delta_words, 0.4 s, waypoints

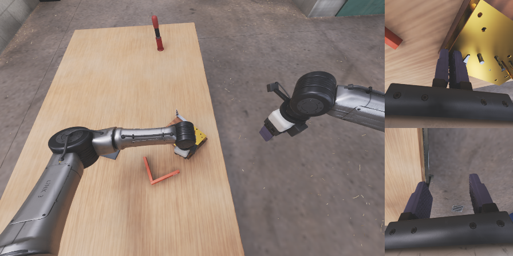R 261 428 217, 0 100 0, 90 0 43, 60. L -29 649 227, -2 100 1, 45 0 89, 6. Base. Head 2 62. Camera 703, 0 88 47, 100 0 0

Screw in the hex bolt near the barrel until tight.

R up 1 tipaway 0 L left 1 down 19 away 4 tipaway 1 cw 13 tipleft 1 close 6 B500500500 E499500
